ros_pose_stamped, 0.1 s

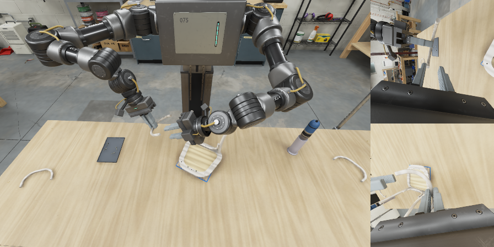R 449 -182 191, 22 43 -88, -16 -87 -47, 8. L 516 -99 231, -22 -83 -51, 23 47 -85, 30. Base. Camera 910 -15 713, -67 -5 -74, -5 100 -2
right_pose: {position: {x: 0.4487, y: -0.1825, z: 0.1908}, orientation: {x: -0.963, y: 0.105, z: -0.086, w: 0.233}}
right_gripper: {position: 0.0080}
left_pose: {position: {x: 0.5163, y: -0.0991, z: 0.2311}, orientation: {x: -0.156, y: -0.855, z: 0.493, w: 0.037}}
left_gripper: {position: 0.0300}
base: {forward: 0.0000, left: 0.0000, turn_left: 0.000}

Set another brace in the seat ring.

right_pose: {position: {x: 0.4513, y: -0.1486, z: 0.2002}, orientation: {x: -0.954, y: 0.128, z: -0.087, w: 0.257}}
right_gripper: {position: 0.0003}
left_pose: {position: {x: 0.5162, y: -0.0995, z: 0.2314}, orientation: {x: -0.156, y: -0.855, z: 0.492, w: 0.037}}
